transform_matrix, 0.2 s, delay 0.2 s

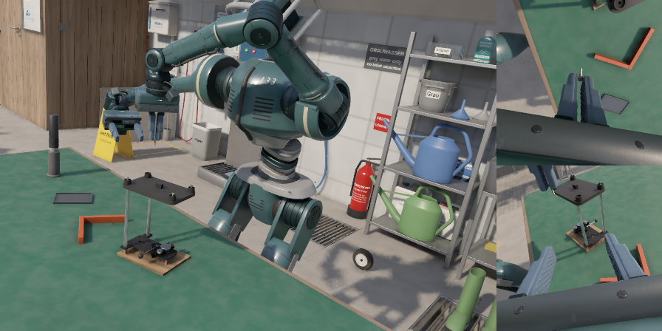R 361 -252 1003, 29 91 -31, 95 -30 0, 62. L 367 -115 1043, -2 -3 -100, 92 -39 0, 6. Base. Camera 1056 824 1348, -73 -62 -30, -67 73 13
right matrix: 0.090 0.953 0.289 0.361 0.292 -0.303 0.907 -0.252 0.952 0.003 -0.306 1.003; gripper: 0.062
left matrix: 0.385 0.923 -0.017 0.367 0.922 -0.386 -0.035 -0.115 -0.039 -0.002 -0.999 1.043; gripper: 0.006
base: 0.000 0.000 0.000

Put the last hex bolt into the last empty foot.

right matrix: 0.213 0.934 0.286 0.376 0.547 -0.356 0.758 -0.349 0.810 -0.005 -0.587 1.011
left matrix: 0.700 0.705 -0.116 0.407 0.696 -0.709 -0.114 -0.072 -0.163 -0.001 -0.987 1.031; gripper: 0.000
